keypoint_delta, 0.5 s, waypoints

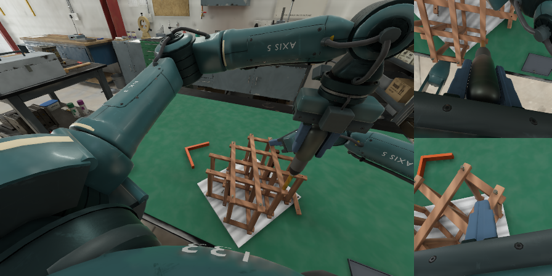R 246 376 420, -37 70 61, 85 0 53, 0. L 219 230 238, 0 100 1, 93 0 -37, 34. Base. Head 37 40. Camera 563, 0 64 76, 100 0 0

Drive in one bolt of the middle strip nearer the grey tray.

R500507501497503494505504499 L501501502468500511532500485
